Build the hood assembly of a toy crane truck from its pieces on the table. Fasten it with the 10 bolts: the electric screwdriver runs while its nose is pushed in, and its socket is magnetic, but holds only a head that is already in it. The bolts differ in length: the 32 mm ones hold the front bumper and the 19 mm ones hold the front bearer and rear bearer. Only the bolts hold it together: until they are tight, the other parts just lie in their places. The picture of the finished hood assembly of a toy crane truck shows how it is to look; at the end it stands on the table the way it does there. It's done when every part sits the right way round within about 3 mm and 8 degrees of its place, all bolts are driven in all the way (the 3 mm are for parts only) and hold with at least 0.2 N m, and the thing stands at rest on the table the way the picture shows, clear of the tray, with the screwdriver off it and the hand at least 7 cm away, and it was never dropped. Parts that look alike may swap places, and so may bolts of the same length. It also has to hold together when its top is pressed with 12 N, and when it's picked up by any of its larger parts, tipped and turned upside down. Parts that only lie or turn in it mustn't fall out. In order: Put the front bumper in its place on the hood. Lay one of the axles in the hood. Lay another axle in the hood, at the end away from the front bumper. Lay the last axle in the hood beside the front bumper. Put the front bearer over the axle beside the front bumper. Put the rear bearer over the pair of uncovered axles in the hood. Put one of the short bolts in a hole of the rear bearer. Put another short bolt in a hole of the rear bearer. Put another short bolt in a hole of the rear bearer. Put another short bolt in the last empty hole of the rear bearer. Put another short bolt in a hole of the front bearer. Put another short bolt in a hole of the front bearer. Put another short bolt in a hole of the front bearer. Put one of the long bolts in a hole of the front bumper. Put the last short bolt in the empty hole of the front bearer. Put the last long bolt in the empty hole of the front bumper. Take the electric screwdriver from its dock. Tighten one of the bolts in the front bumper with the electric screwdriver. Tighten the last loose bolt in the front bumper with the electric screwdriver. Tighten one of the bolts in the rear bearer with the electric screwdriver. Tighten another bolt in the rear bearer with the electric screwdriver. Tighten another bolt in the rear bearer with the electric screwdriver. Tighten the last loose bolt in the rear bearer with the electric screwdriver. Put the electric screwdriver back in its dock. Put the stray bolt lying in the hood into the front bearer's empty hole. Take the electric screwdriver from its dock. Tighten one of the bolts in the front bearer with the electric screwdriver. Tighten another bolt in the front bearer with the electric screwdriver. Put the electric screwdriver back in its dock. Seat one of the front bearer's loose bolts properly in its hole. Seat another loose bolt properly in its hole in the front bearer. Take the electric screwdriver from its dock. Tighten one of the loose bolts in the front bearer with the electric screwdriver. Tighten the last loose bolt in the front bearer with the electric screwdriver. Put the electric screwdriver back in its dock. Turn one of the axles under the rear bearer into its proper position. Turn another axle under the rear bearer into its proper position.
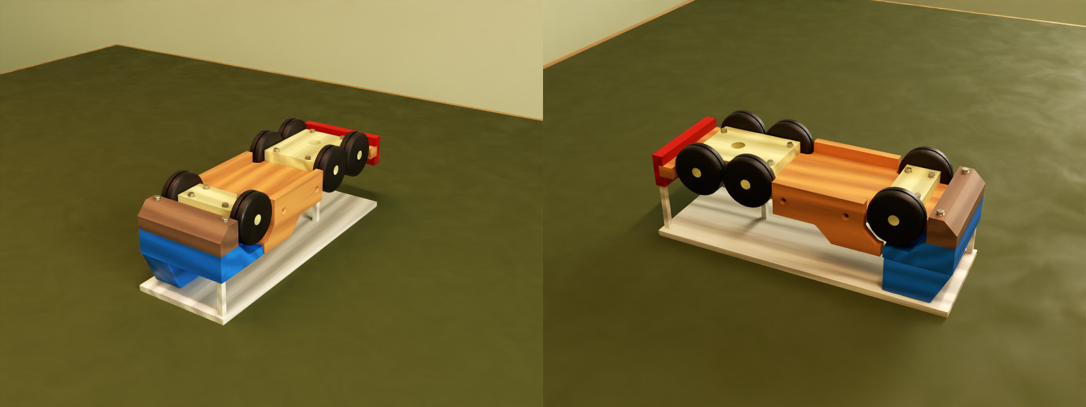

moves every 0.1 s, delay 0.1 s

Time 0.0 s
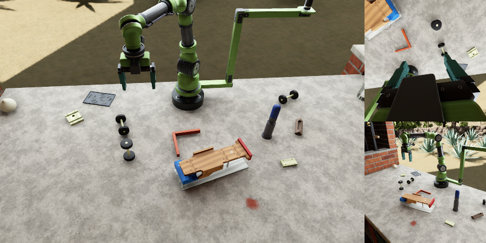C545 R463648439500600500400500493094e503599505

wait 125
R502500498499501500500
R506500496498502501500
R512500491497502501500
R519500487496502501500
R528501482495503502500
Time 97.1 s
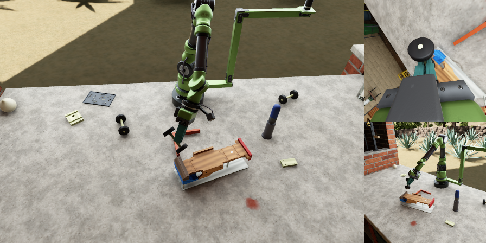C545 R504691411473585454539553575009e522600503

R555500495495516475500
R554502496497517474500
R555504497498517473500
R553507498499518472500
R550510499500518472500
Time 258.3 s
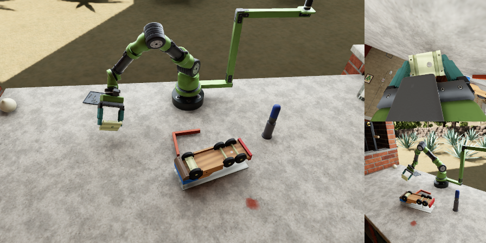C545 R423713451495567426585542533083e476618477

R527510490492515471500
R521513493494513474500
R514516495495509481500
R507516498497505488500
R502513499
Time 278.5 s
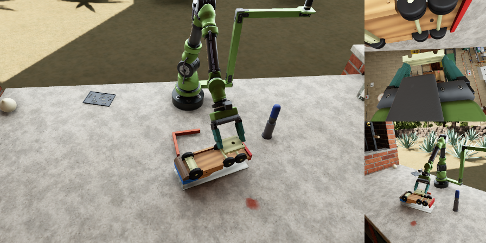C545 R549690407526568432593501537083e524600504

R504521511502501500500
R501513504
R501507501
hold
hold
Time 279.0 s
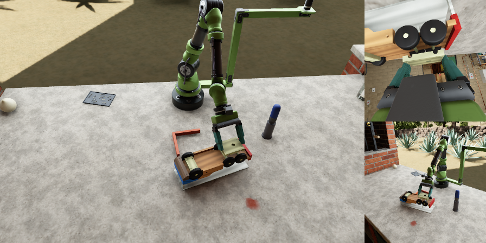C545 R551699411526570433593500536083e529602503

hold
hold
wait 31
R500502500501500500500e496500497
R500504500
R499504500501500501500
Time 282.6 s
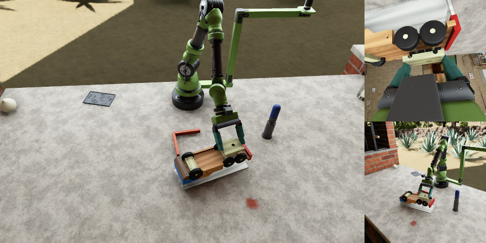C545 R551699411526571434593500536083e529602502

R500504501
R500504500e500501496
R500505500
R499506500
R500506500e503502496
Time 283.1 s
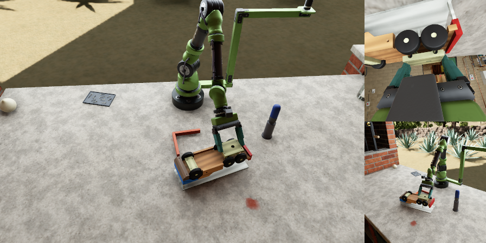C545 R551702411525571434593500536083e530603500

R500505500
R500505500
R500505500
R500505500
hold
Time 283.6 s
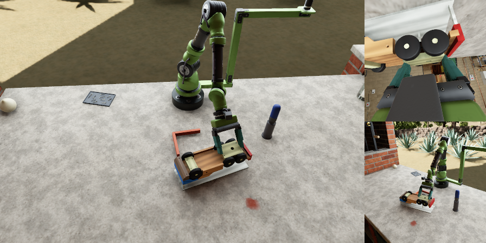C545 R551704411525571434593501536083e532604498

R500501500
hold
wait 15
R500501501
hold
hold
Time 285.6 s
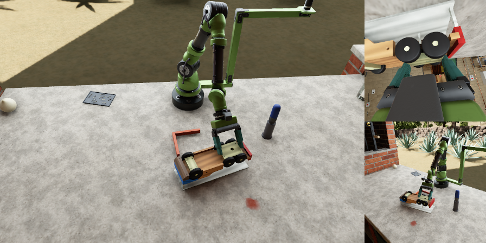C545 R551705411525571434593501536083e533604498

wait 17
R500501500
R500502500
R500503500
R500503500
R500503500
R500502500
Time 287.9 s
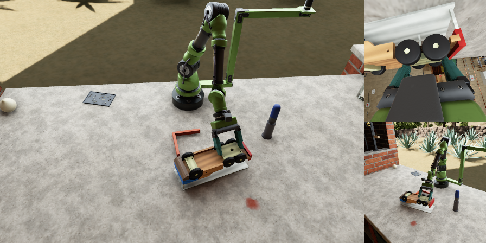C545 R551707411525571434593501536083e535605497

hold
R500501500
R500502500
hold
hold
